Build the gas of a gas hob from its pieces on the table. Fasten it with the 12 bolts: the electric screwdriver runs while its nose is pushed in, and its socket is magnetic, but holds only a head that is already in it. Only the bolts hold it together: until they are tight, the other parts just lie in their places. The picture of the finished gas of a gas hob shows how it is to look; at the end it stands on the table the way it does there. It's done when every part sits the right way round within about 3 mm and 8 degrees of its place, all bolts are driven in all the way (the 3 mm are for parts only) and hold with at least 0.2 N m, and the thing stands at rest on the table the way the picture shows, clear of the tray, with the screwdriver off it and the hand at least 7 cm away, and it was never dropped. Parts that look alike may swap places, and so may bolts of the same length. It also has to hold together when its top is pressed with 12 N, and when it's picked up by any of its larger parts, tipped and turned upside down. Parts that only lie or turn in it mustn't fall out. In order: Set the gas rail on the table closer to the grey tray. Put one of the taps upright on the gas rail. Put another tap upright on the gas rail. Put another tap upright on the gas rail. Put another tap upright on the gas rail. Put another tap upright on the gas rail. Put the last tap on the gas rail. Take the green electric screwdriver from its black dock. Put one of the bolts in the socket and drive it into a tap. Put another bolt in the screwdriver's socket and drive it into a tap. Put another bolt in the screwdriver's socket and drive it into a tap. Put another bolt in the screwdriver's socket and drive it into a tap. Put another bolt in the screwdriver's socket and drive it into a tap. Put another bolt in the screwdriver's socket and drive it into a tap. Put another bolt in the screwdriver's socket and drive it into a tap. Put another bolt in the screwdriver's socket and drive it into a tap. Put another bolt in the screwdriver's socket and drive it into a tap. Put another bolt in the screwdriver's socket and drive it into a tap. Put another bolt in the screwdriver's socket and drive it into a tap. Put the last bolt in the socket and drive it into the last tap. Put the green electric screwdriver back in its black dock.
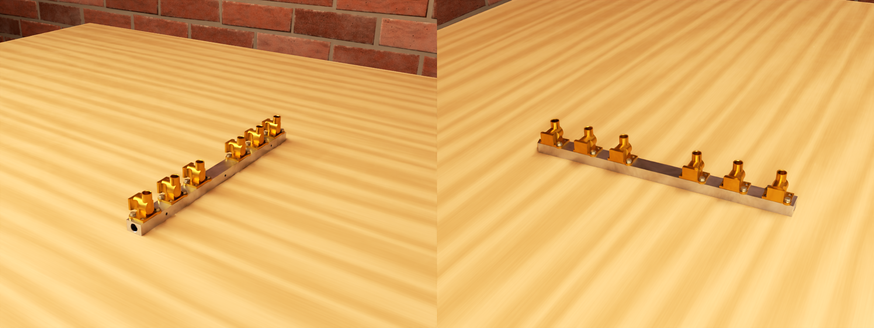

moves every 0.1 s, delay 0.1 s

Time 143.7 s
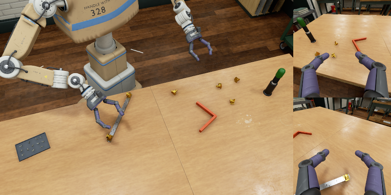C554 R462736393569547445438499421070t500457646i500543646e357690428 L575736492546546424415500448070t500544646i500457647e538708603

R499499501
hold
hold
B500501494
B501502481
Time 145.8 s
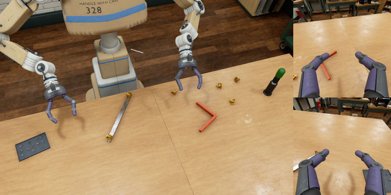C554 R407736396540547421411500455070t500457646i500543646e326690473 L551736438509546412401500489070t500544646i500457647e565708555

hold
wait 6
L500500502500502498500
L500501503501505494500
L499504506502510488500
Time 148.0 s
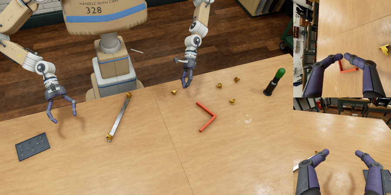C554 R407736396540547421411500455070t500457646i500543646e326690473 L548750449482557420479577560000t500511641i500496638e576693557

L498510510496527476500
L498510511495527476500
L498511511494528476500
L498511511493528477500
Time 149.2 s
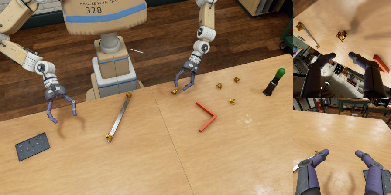C554 R407736396540547421411500455070t500457646i500543646e326690473 L545765462454564438587546483033t500525646i500475647e578689553

L498511510486529482500
L498510510486528483500
L497510510486527484500
L497508508488523487500
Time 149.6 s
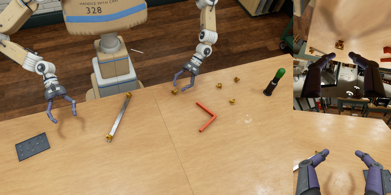C554 R407736396540547421411500455070t500457646i500543646e326690473 L543770466446564445579517442033t500525646i500475647e578689550

L498505506491517490500
L499502504494510494500
hold
hold
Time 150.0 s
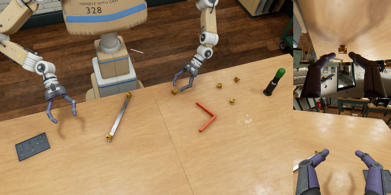C554 R407736396540547421411500455070t500457646i500543646e326690473 L543772468443564450566501425033t500525646i500475647e578690547

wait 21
L499500500
L498501499500501500500
L497503497500502500500
L496504495500503500500
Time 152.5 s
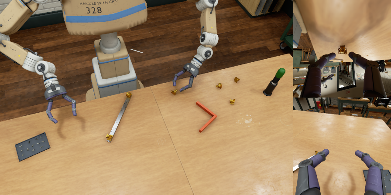C554 R407736396540547421411500455070t500457646i500543646e326690473 L543773468442564450566501425033t500525646i500475647e577690546

L495506495
L494506494500502499500
L494506495
L494505495
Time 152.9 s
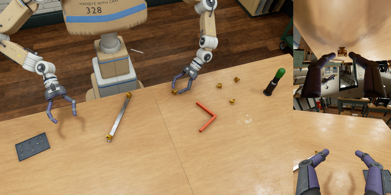C554 R407736396540547421411500455070t500457646i500543646e326690473 L541776465441564452564501423033t500525646i500475647e576692542

L495504497
L496502498
L498501500500500500500
hold
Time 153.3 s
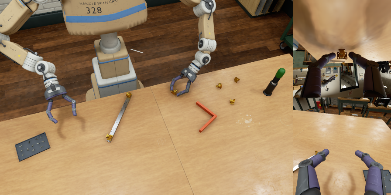C554 R407736396540547421411500455070t500457646i500543646e326690473 L539778464441565452563501423033t500525646i500475647e574694540

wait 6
Lt500497500i500503500
Lt500495500i500505500
L499498500
Lt500499500i500502500
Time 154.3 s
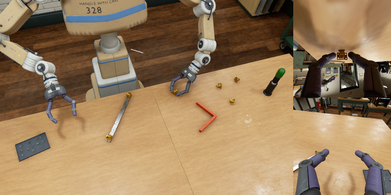C554 R407736396540547421411500455070t500457646i500543646e326690473 L539778464441565452563501422029t500523646i500477647e574695540

Lt500497499i500505498
Lt500493498i500511497
Lt500489496i500516494
Lt500491497
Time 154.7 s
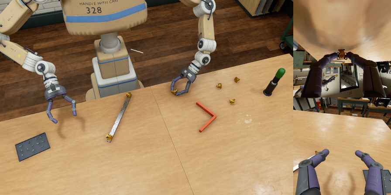C554 R407736396540547421411500455070t500457646i500543646e326690473 L539778463441565452563501422019t500519645i500483645e574695540

Lt500492498i500511497
Li500510497
hold
Lt500492497i500512495
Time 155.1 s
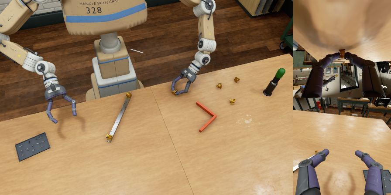C554 R407736396540547421411500455070t500457646i500543646e326690473 L539778463441565452563501422011t500515645i500487645e574695540

Lt500491497
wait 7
L499497501
L499495501
L497490496503498502500
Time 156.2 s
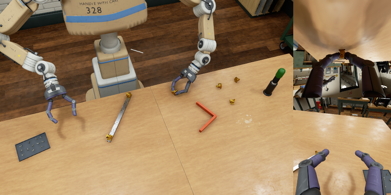C554 R407736396540547421411500455070t500457646i500543646e326690473 L539778463441565452563501422010t500514645i500487645e574694540

L493485490508495504500
L486482481514492507500
L481482472521488510500
L477483467525485512500
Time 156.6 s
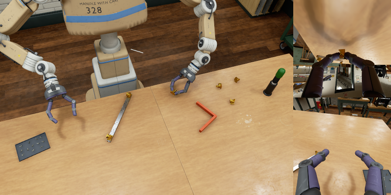C554 R407736396540547421411500455070t500457646i500543646e326690473 L536773459440566455568512428010t500514645i500487645e574693537

L475483467528483512500
L474485470528483511500
L473485472529483510500i500512496
L472487476529483509500
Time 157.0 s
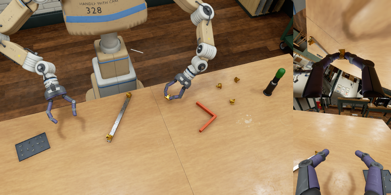C554 R407736396540547421411500455070t500457646i500543646e326690473 L526767446438571468577547456010t500514645i500487645e567693519

L470487479529482507500
L468490483529481506500
L468492488529481505500
L467493493529481504500e453481460
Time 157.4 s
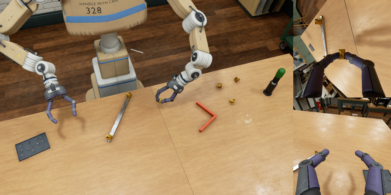C554 R407736396540547421411500455070t500457646i500543646e326690473 L514763437436575482576565500010t500514645i500487645e554689500

L465495498529482503500
L464497502529481501500
L464497504528480499500
L464500510528480499500
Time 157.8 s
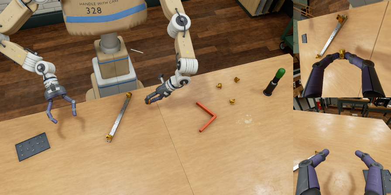C554 R407736396540547421411500455070t500457646i500543646e326690473 L500762435435576496566558547010t500514645i500487645e532682485

L462501514528480498500
L461503517529480497500i500513495
L460503518528480496500
L465506518525483496500
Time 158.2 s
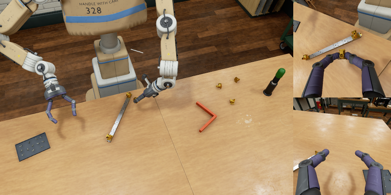C554 R407736396540547421411500455070t500457646i500543646e326690473 L484763439437577510549530582010t500514645i500487645e519681483

L472508515520486497500
L483509512513490498500
L491507508507494499500
L498504504
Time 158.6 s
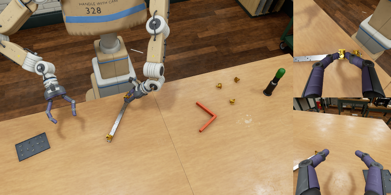C554 R407736396540547421411500455070t500457646i500543646e326690473 L473767445439576520533502595010t500514645i500487645e511684483

L500501503
hold
hold
hold
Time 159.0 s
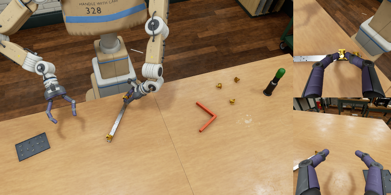C554 R407736396540547421411500455070t500457646i500543646e326690473 L472769445438576521531499595010t500514645i500487645e510685484

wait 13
Lt500492497
hold
hold
hold
hold
hold
hold
hold
hold
L500498502
L500499502
L501501502
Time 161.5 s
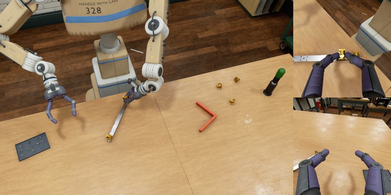C554 R407736396540547421411500455070t500457646i500543646e326690473 L472769445438576520531499595010t500514645i500487645e510685484

L501504501499500501500
L501506501
L500507501499501501500
L500505500499501501500
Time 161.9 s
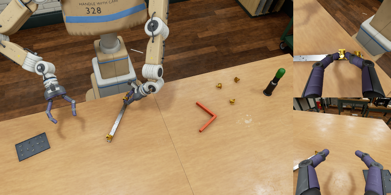C554 R407736396540547421411500455070t500457646i500543646e326690473 L472771445438576520531500595010t500514645i500487645e510687484

L500503501499501501500
L501502502499500501500
L501500502499500501500
hold
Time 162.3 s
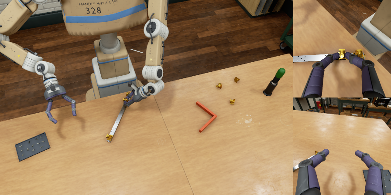C554 R407736396540547421411500455070t500457646i500543646e326690473 L472773444437575521533501595010t500514645i500487645e509689486

hold
hold
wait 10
Le503499499
L500499503
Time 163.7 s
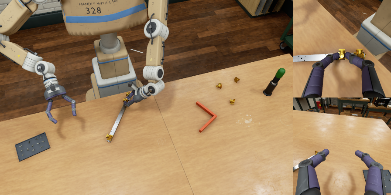C554 R407736396540547421411500455070t500457646i500543646e326690473 L472773444437575520532502595010t500514645i500487645e510689486

L501500503e504500500
L500501504
L501501503
L501501503e502503502
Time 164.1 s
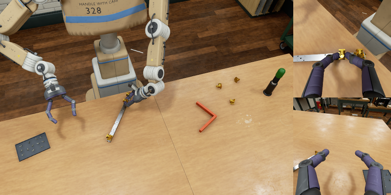C554 R407736396540547421411500455070t500457646i500543646e326690473 L472774444437575520532502595010t500514645i500487645e511689486

L500500503
L501500503e503501501
hold
L501500502
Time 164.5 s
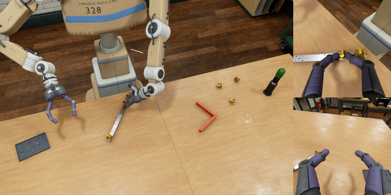C554 R407736396540547421411500455070t500457646i500543646e326690473 L471775444437575520532502595010t500514645i500487645e512690486

hold
L501499503
hold
hold
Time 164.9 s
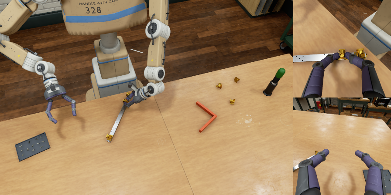C554 R407736396540547421411500455070t500457646i500543646e326690473 L471775444437575520533502595010t500514645i500487645e512690486

hold
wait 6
L501499503500500501500
L502498503500500504500
L502497503500500505500
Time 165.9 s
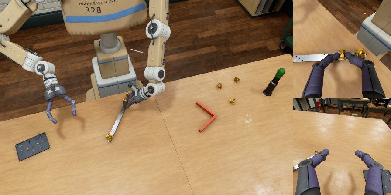C554 R407736396540547421411500455070t500457646i500543646e326690473 L471775444436574520533502595010t500514645i500487645e512690486

L501498503500499505500
hold
L501499503500500502500
L501500503
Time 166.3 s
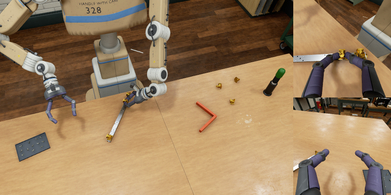C554 R407736396540547421411500455070t500457646i500543646e326690473 L472775444432570520532504595010t500514645i500487645e512694488

hold
Le506502501
hold
hold
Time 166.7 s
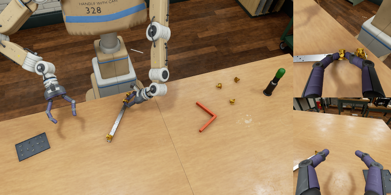C554 R407736396540547421411500455070t500457646i500543646e326690473 L472775444432570521532504595010t500514645i500487645e512696489

hold
hold
hold
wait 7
L501498504500500501500
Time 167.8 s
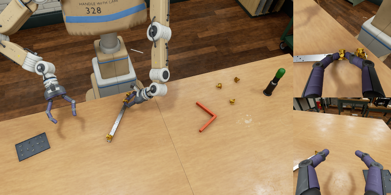C554 R407736396540547421411500455070t500457646i500543646e326690473 L472775444431570520532504595010t500514645i500487645e513696489

L500496504500500502500
L500496504e498502502
L500496504500500501500
hold
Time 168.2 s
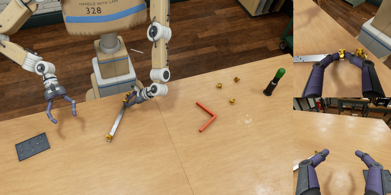C554 R407736396540547421411500455070t500457646i500543646e326690473 L472775444430569521532504595010t500514645i500487645e513696490

hold
Le503498498
hold
hold
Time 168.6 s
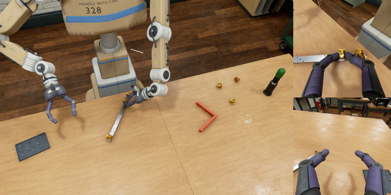C554 R407736396540547421411500455070t500457646i500543646e326690473 L471775444430568521532504595010t500514645i500487645e513696490

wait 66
Le503497498
L501496503i500513494
L501494503
L501492503
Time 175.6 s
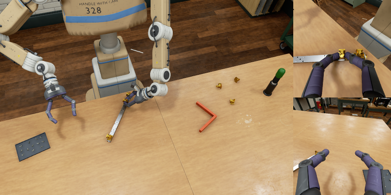C554 R407736396540547421411500455070t500457646i500543646e326690473 L472775445430568521532504595010t500514645i500487645e515694489

L501493503
L500494503i500512495
hold
hold
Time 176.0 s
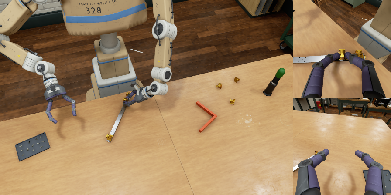C554 R407736396540547421411500455070t500457646i500543646e326690473 L472773445430568521532504595010t500515645i500488645e520690486

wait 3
L501497502
R501500501e502509504
R501505501e503520509 Le507498497
R501510502e504529513 Le512496494
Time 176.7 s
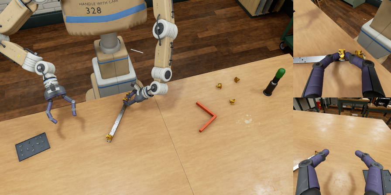C554 R407736396540547421411500455070t500457646i500543646e326691474 L472773445430568521532504595010t500515645i500487645e520689486

R500514502e505535514 Le514496493
R500515502e506538515 Le513497493
R500515501e508537514 Le511500495
R501514501e510536514 L501497502501500501500e509501496
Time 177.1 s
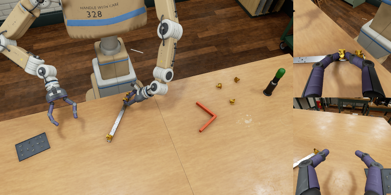C554 R407742396540547421411500455070t500457646i500543646e328704480 L472773445430569520532504595010t500515645i500488645e526687483

R501510501e511533514
R501505501e512527514 L500499503
R500501501e512519512 L500499502
hold
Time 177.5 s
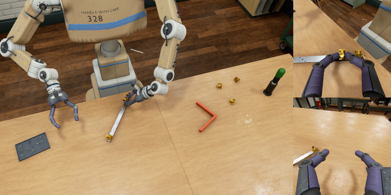C554 R407747396540547421411500455070t500457646i500543646e331718486 L472773445430568521532504595010t500515645i500488645e529687482

hold
hold
hold
hold
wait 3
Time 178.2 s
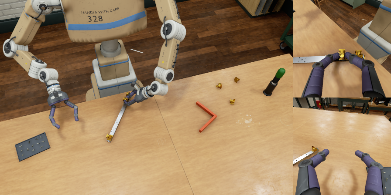C554 R407747396540547421411500455070t500457646i500543646e333720488 L472773445430568521532504595010t500515645i500488645e529687482

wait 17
L500499501499500499500
L501500501499500497500
L501502501500500496500
L501503501500500496500
L501503501
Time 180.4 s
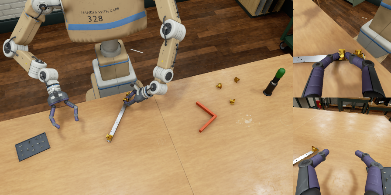C554 R407747396540547421411500455070t500457646i500543646e333720488 L472774445432570521532503595010t500515645i500488645e528686481

L501502501
L500501501
L500501502
hold
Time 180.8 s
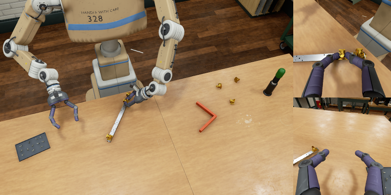C554 R407747396540547421411500455070t500457646i500543646e333720488 L472775444433572521532502595010t500515645i500488645e527687481

Lt500491496
L501499501
hold
hold
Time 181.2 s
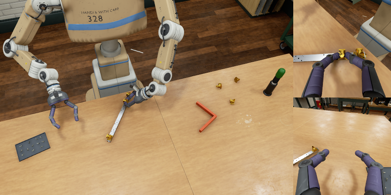C554 R407747396540547421411500455070t500457646i500543646e333720488 L472776445433572521532502595010t500515645i500488645e526688481

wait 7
Lt500495498i500506497
L501499502t500499500i500501500
L501498502t500502500i500498500
L501497502
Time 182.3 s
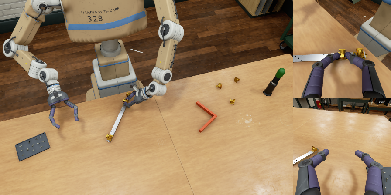C554 R407747396540547421411500455070t500457646i500543646e333720488 L472776445433572521532502595011t500515645i500487645e526688482

L501495502
L500492503
L501486502t500511500i500489500
L503478501t500523501i500476501
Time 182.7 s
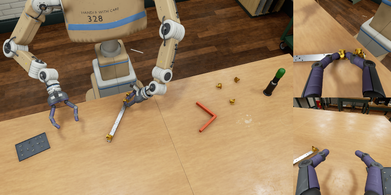C554 R407747396540547421411500455070t500457646i500543646e333720488 L472774445433572521532502595014t500517645i500486645e527686481

L505474500t500534501i500464502e510484499
L505474500t500532500i500465501
L505480500
hold
